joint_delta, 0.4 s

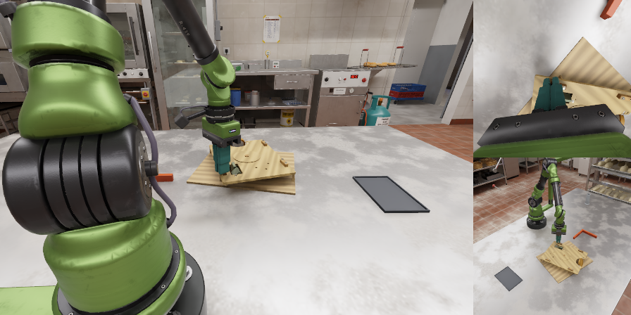R joints -15 21 -36 125 7 46 9, 315 -99 58, 0 0 -100, 83 56 0, 5. Camera -174 -122 314, 90 -2 -43, -3 -100 -1

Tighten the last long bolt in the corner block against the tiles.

R427525418496553513802501
